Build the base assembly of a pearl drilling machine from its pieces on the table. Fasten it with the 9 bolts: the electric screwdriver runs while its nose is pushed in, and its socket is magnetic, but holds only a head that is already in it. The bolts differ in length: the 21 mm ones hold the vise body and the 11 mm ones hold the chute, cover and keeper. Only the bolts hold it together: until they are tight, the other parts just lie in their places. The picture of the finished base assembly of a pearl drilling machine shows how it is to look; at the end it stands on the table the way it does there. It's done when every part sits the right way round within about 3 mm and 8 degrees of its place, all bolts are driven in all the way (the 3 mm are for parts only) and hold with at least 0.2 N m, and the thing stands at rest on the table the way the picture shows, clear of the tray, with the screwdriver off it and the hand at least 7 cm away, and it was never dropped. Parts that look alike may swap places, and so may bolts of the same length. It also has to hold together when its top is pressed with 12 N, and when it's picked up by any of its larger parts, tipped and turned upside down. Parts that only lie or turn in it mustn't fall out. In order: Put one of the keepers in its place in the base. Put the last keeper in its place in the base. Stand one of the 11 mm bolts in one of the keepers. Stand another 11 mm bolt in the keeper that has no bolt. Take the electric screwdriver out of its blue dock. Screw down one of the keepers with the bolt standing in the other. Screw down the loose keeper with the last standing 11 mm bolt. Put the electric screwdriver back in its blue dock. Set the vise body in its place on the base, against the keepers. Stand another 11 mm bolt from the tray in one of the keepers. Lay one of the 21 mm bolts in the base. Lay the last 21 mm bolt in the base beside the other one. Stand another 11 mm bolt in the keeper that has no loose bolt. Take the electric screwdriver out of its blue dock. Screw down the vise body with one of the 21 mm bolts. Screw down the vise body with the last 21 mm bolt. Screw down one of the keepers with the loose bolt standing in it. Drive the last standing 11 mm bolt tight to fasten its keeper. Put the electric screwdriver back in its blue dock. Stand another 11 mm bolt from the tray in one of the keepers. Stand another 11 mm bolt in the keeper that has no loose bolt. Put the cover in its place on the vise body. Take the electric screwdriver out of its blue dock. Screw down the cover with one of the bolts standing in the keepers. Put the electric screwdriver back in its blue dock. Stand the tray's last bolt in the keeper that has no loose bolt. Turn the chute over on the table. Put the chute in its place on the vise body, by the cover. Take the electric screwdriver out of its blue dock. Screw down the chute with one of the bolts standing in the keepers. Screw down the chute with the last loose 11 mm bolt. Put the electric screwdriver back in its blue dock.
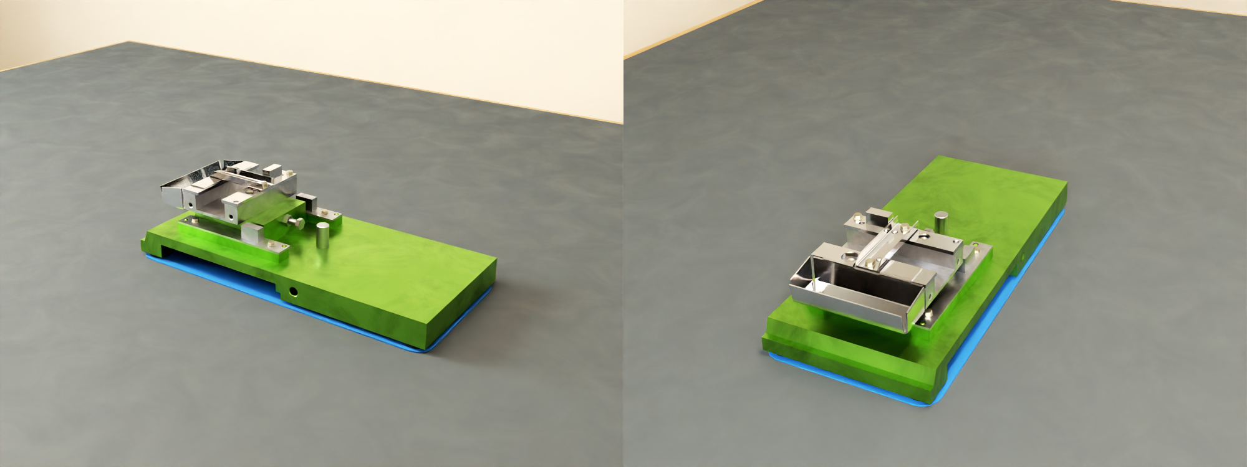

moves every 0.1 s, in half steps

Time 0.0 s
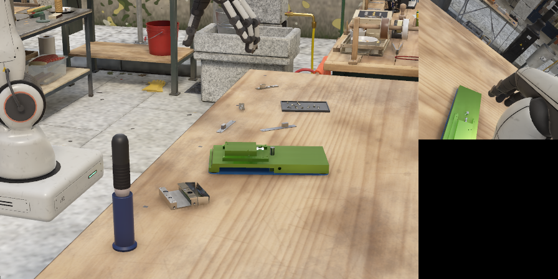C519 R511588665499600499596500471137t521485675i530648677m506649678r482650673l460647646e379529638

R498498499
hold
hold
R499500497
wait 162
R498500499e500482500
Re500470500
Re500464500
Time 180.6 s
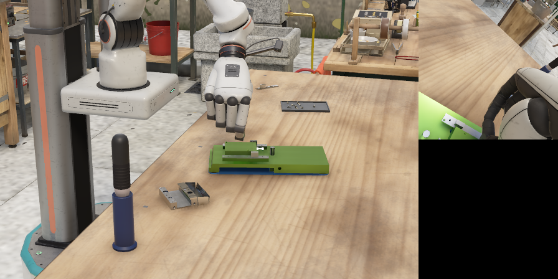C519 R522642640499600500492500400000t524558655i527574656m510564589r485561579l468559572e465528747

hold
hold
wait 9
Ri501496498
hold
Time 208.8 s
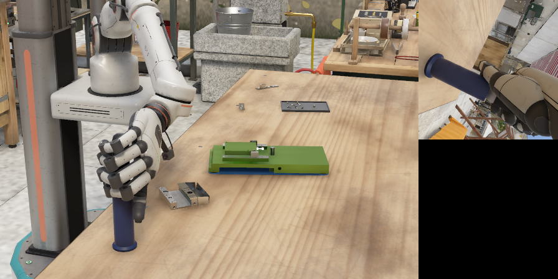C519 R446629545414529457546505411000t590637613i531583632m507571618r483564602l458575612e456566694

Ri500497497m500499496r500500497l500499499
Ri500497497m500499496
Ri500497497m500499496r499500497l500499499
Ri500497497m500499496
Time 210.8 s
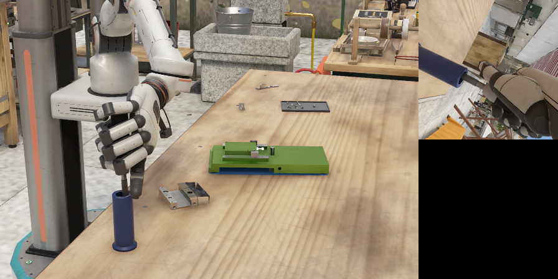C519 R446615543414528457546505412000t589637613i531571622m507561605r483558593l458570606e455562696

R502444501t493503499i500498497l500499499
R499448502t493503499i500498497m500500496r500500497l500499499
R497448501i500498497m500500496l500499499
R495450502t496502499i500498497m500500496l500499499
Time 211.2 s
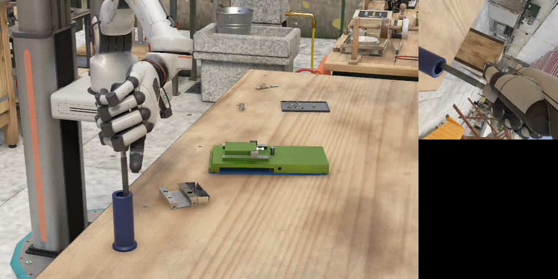C519 R446604543414528457546505412000t580641611i531568619m507559603r484556591l459568605e454559697

R497456501t497501499i500498497m500500496r500500497l500499499
R497466501i500498497m500500496l500499499
Ri500498497m500500496l500499499
R498494504t503499501i500498497m500500496r499500497l500499499
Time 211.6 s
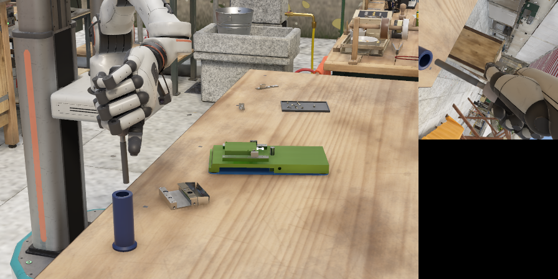C519 R446598543414529457546505412000t577642610i531566616m508558600r484555589l459567604e454558698

Rt507497502i500499496l500499499
Rt510496502i500499496m500500496l500499499
Rt511495502i500499496r500500497l500499499
Rm499500496l500499499
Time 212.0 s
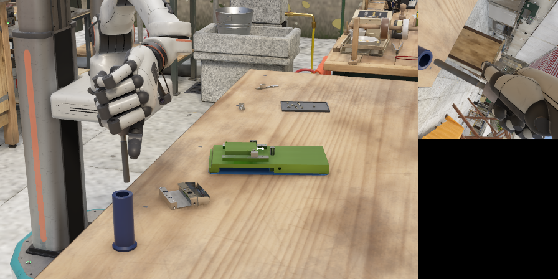C519 R446598543414529457546505412000t587638612i531564613m508556597r483554587l459566603e454558698

Ri500499496l501499499
Rm500500496r500501497l501499499
R499496502i500499496l500499499
Rm500500496l500499499
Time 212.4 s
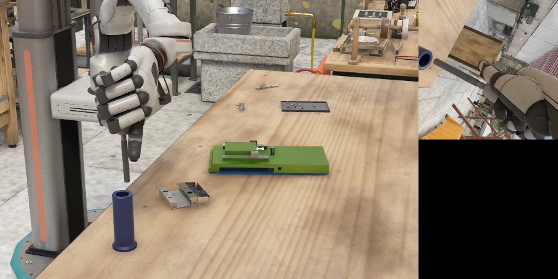C519 R446598543414528457546505412000t591637613i531562611m508555595r484553585l459565602e454558698

Ri500499496r499501498l500499499
Rm500500496r499501498l500499499
R498496504i500499496l500499499
Rm500500496r500501498l500499499
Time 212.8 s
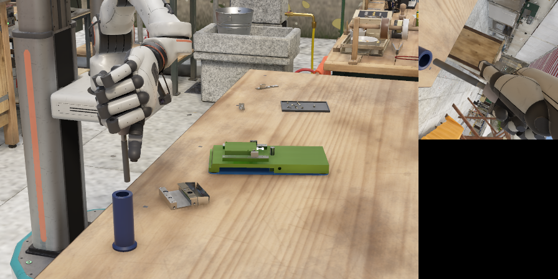C519 R446598543414528457546505412000t591636613i531561609m508554592r483553584l459563600e454558698

Ri500499496l500499499
Rm500500496r500501498l500499499
Rr500501498l500499499
Ri500499496m500500496l500500499
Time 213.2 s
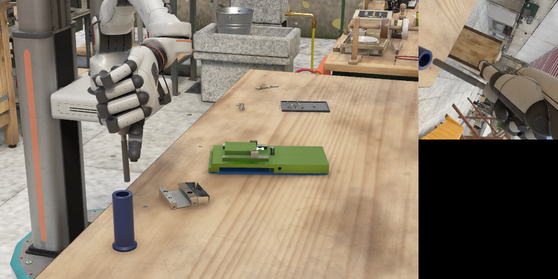C519 R446598543414528457546505412000t591636613i531560608m508553589r484552583l459562599e454558698

Rr499501498l500500499
Rm500501496l500500499
Ri500499496r499501498l500500499
Rm500501496l500500499
Rr500501498l500500499
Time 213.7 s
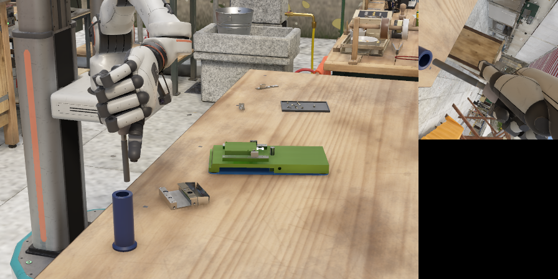C519 R446598543414528457546505412000t592636613i530558606m508553587r483552582l459562598e454558698

Ri501499496l500500499
Rm500501496r500501498l500500499
Rl500500499
Ri500499496r499501498l500500499
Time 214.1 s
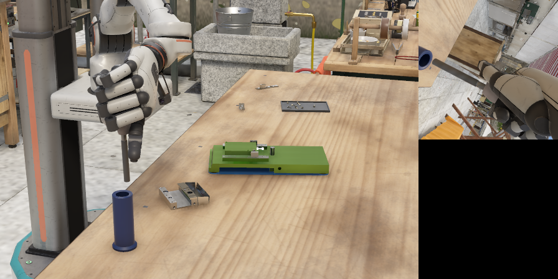C519 R446598543414528457546505412000t592636613i531557604m508553586r484552582l459562596e454558698

Rl500500499
Rr499501498l500500499
Ri500499496l500500499
Rl500500499
Rr500501498l500500499
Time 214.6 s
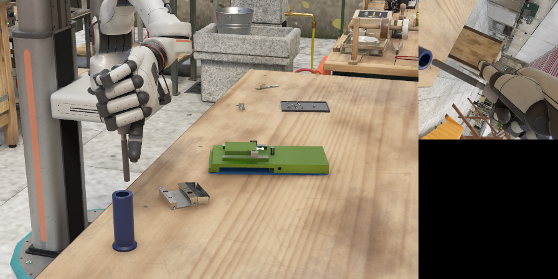C519 R446598543414528457546505412000t592636613i531555601m508552585r484551581l459562595e454558698

Ri500500496m500501496l500500499
Rl500500499
Rr499501498l500500499
Ri500500496l500500499
Rr499501498
Rl500500499
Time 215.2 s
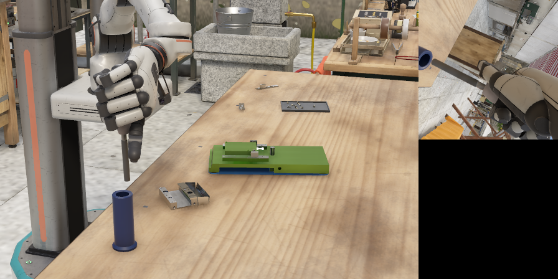C519 R446598543414528457546505412000t592636613i531555600m508552584r484551581l459562594e454558698

Ri500500496
Rr500501498l500500499
hold
Rl500500499
Rr499501498
hold
Ri500500496l500500499
hold
Rm499501497
hold
Rl500500499
Ri500500496m500501496
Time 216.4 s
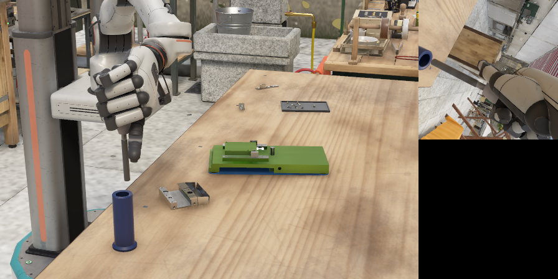C519 R446598543414528457546505412000t593636613i531554599m507552584r484551580l459561593e454558698

hold
Rr500501498
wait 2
Ri500500496r499501497l500500499
hold
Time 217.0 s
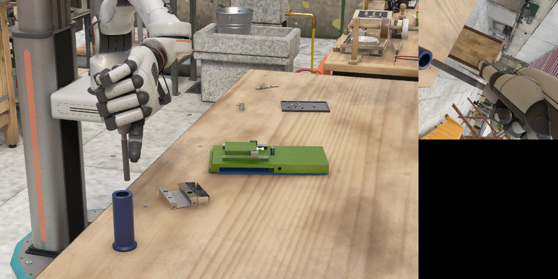C519 R446598543414528457546505412000t593636612i531554598m508552583r484551579l459561592e454558698

hold
hold
Rl500500499
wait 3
R514490513502500496500
R538482529502498496500
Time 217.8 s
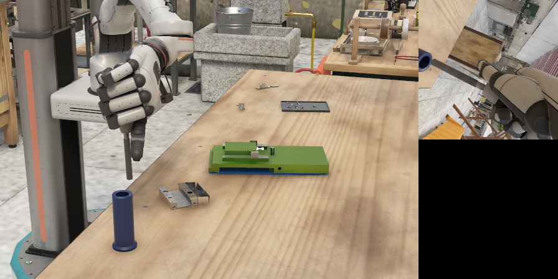C519 R448597544415529457547505412000t593636612i531554598m508552583r484551579l459561592e454557698

R560478547503496497500
R571482558508496497500
R576488562510494496500
R573494563511494494500
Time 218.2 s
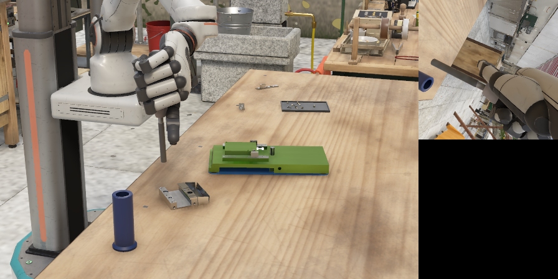C519 R464595556417532454551509415000t593636612i531554598m508552583r484551579l459561592e458549706

R569498562511494494500
R569500562511494494500
R571502564513494495500
R568504570513494495500
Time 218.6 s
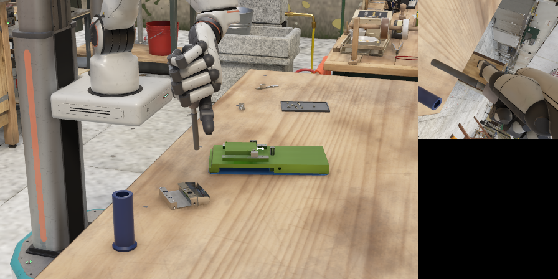C519 R480596569421538452556514419000t593636612i531554598m508552583r484551579l459561592e462542714

R566508571513494495500
R565510573513494495500
R562514574512492497500
R558514574514492497500
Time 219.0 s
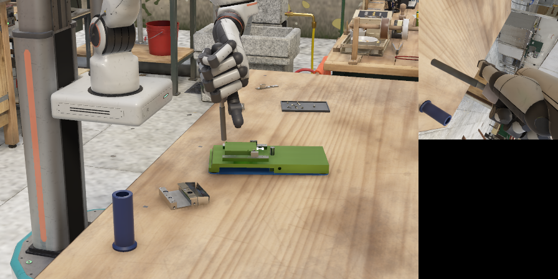C519 R495599584425543450562519424000t593636612i531554598m508552583r484551579l459561592e464536722

R552516576514494497500
R550514577514494497500
R546518580514494497500
R548518581512494497500
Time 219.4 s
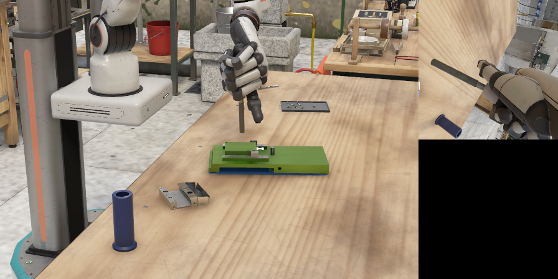C519 R506604600428548449567525430000t593636612i531554598m508552583r484551579l459561592e465532729

R548526583512494498500
R542532585512496498500
R529538575510498498500l500500499
R515538556
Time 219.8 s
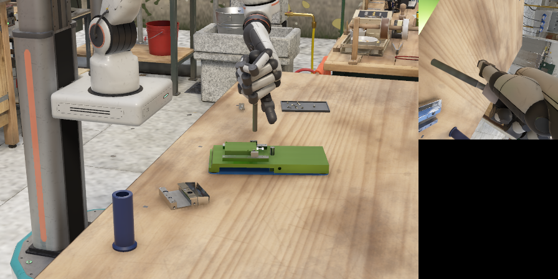C519 R515611617430550449569529434000t593636612i531554598m508552583r484551579l459561592e466529736

R506536533
R501532518503500499500
R499522508
hold
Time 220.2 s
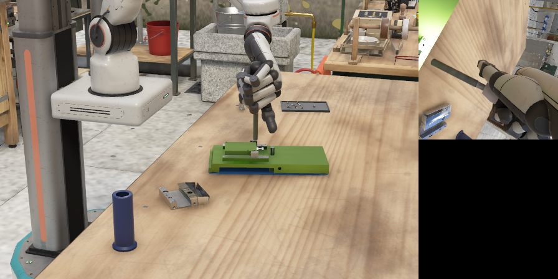C519 R515618620430550449569530434000t593636612i531554598m508552583r484551579l459561592e467529737

hold
hold
hold
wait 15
R498498504
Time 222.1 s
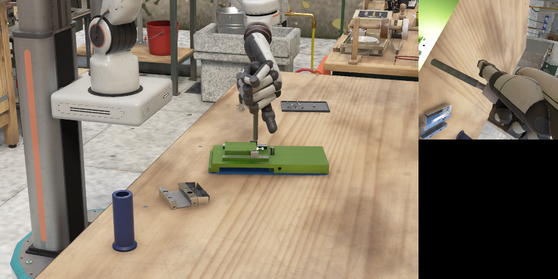C519 R515618620430551449569530434000t593636612i531554598m508552583r484551579l459561592e467529737

R498506510
R497516516498500499500
R496520514497500501500
R499518508
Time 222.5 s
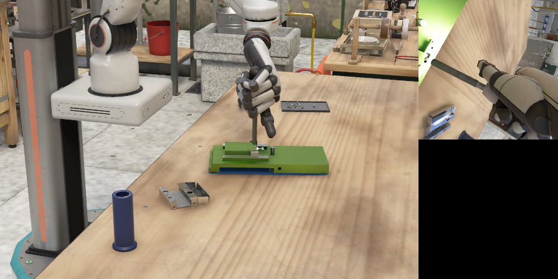C519 R515621622430550449569529434000t593636612i531554598m508552583r484551579l459561592e467529737

R500510504499500502500
hold
hold
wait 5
R498500499
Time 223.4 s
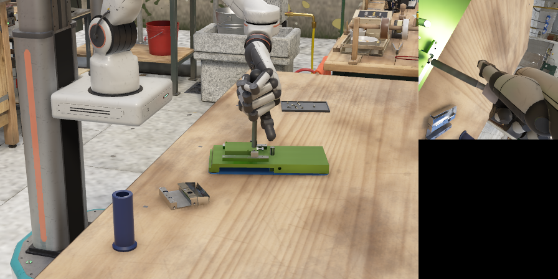C519 R515622622429548448569530434000t593636612i531554598m508552583r484551579l459561592e468530737

R498502499
R499504497
R499504497
R499504497
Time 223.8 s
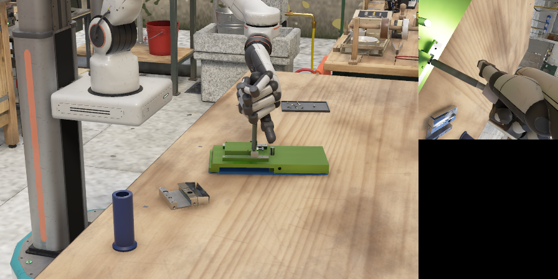C519 R515624621429548449569530434000t593636612i531554598m508552583r484551579l459561592e469530736

R499502497
R499502497
R499504497
R499496502i500500496
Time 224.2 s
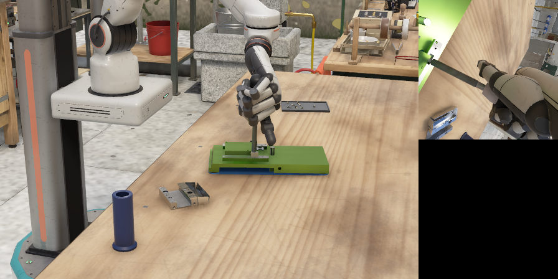C519 R515625620429549449569530434000t593635613i531553598m508551583r483551579l459561592e469531735

R498496504
R498496504
hold
hold
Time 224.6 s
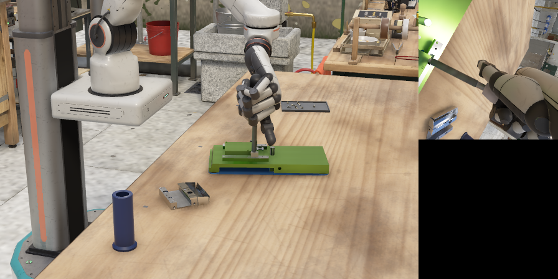C519 R515625621429549449569530434000t593636612i531553597m508551583r483551579l459561592e469531736

hold
hold
hold
hold
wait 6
